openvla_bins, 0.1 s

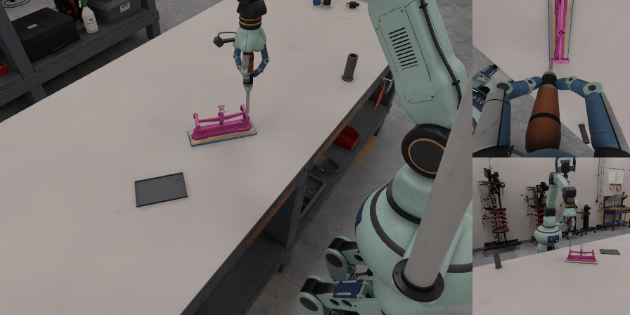R 38 -248 1058, 0 71 71, 26 -68 68, 22, tips 0 -25 144, 15 7 142, -14 7 142. Base. Camera 836, -1 -69 -73

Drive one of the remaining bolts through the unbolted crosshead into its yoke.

128 129 129 128 128 128 13 128 128 128 128 128 128 128 128 128 128 128 128
